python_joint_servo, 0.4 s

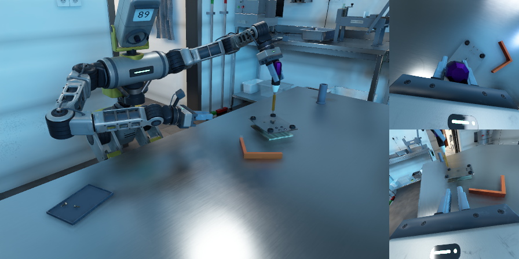R joints 71 42 -82 110 -68 14 -37, 457 51 113, 26 95 -18, 97 -26 0, 16. L joints 122 68 -101 94 -93 82 -149, 518 396 207, 51 5 -86, 9 -100 -1, 32. Torso joints 233. Base. Camera 1217 -691 521, -68 61 -40, 67 75 0
right.servo_j([1.241, 0.727, -1.424, 1.915, -1.195, 0.238, -0.644])
right.gripper.move(0.016)
left.servo_j([2.135, 1.191, -1.761, 1.644, -1.616, 1.432, -2.608])
left.gripper.move(0.032)
torso.move(0.233)
base.move(0.000, 0.000, 0.000)

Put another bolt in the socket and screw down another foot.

right.servo_j([1.241, 0.727, -1.424, 1.916, -1.196, 0.238, -0.644])
left.servo_j([2.128, 1.191, -1.762, 1.647, -1.621, 1.423, -2.604])
left.gripper.move(0.022)
